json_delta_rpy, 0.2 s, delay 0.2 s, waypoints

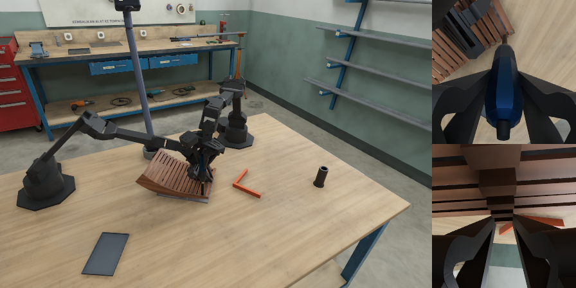R 349 147 51, 45 54 -71, -77 64 0, 17. L 409 74 195, 5 -19 -98, 96 28 0, 27. Camera 1048 -253 751, -72 43 -54, 49 87 4

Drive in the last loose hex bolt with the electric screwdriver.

{"right": {"position": {"x": -0.2, "y": 0.0, "z": 0.7}, "rotation": {"roll": 0.0, "pitch": -0.1, "yaw": -0.3}, "grip": 0.11}, "left": {"position": {"x": 0.0, "y": -0.1, "z": 0.1}, "rotation": {"roll": -0.3, "pitch": 0.0, "yaw": 0.1}, "grip": 0.26}}
